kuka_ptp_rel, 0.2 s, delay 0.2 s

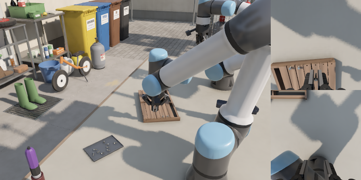R joints -18 -56 131 75 90 -45, 220 -331 1023, -1 0 -100, 45 -89 -1, 30. L joints 20 -9 139 136 84 -49, 346 148 864, 6 -13 -99, 93 36 1, 6. Camera 72 1046 1454, 34 -82 -47, -93 -38 -2

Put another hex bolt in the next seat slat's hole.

L: PTP_REL {A1 0.34, A2 2.21, A3 1.32, A4 4.00, A5 0.18, A6 0.16}
L: GRIP(5.5)
